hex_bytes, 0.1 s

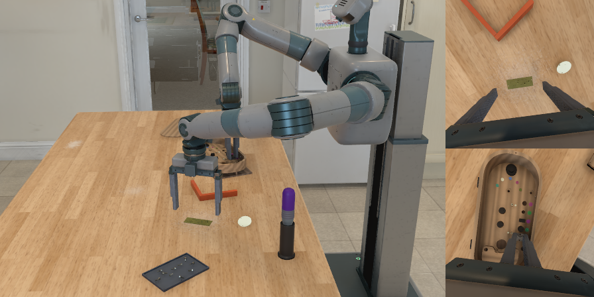R 30 761 1892, 3 99 16, 93 -8 36, 17. L -86 750 1438, 1 100 0, 95 -1 -30, 125. Base. Camera 1562, 0 36 93, 100 1 0

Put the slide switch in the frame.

80380D80185C80E80FEA3800800800800800800068800800800
